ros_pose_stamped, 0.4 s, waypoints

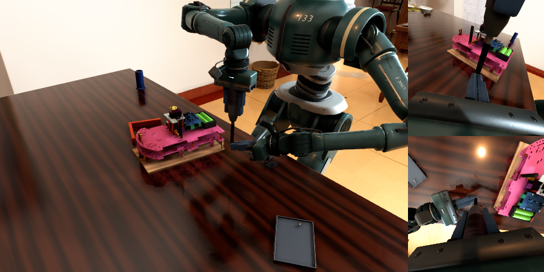R 434 83 220, 0 1 -100, 34 -94 0, 31. L 433 95 98, 33 -88 -35, -94 -35 0, 0. Base. Camera 1024 696 634, -53 -68 -51, -79 62 0
right_pose: {position: {x: 0.4342, y: 0.0826, z: 0.2203}, orientation: {x: -0.985, y: -0.175, z: -0.001, w: 0.003}}
right_gripper: {position: 0.0314}
left_pose: {position: {x: 0.4326, y: 0.0947, z: 0.0981}, orientation: {x: 0.676, y: -0.468, z: 0.468, w: 0.324}}
left_gripper: {position: 0.0000}
base: {forward: 0.0000, left: 0.0000, turn_left: 0.000}

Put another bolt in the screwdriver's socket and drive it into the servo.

right_pose: {position: {x: 0.4338, y: 0.0824, z: 0.2159}, orientation: {x: -0.985, y: -0.174, z: -0.003, w: 0.001}}
right_gripper: {position: 0.0002}
left_pose: {position: {x: 0.4326, y: 0.0946, z: 0.1013}, orientation: {x: 0.674, y: -0.467, z: 0.471, w: 0.326}}
